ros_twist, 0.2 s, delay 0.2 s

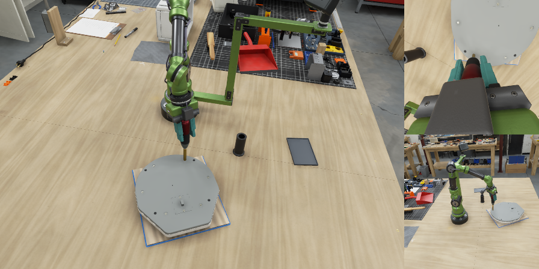R 326 102 183, 19 18 -97, 67 -74 0, 35. Camera 1027 251 896, -71 -10 -70, -18 98 5

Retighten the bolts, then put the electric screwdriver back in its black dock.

twist: {linear: {x: 0.006, y: 0.002, z: 0.032}, angular: {x: 0.00, y: 0.00, z: 0.00}}
gripper: {position: 0.027}
